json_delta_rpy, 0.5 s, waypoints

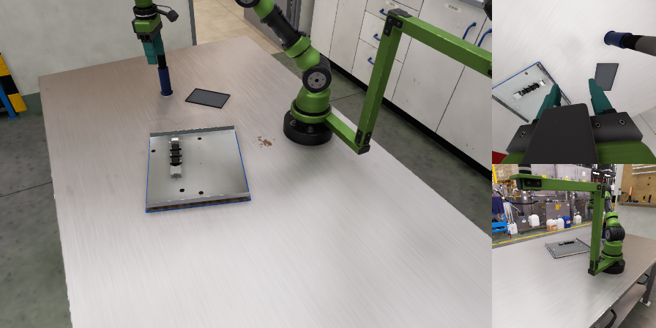R 411 -300 229, -4 2 -100, -56 -83 0, 56. Camera 634 802 752, -33 -66 -67, -90 44 0

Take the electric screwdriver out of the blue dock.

{"arm": {"position": {"x": -52.2, "y": -148.5, "z": 28.0}, "rotation": {"roll": -4.7, "pitch": -7.0, "yaw": -10.7}}}
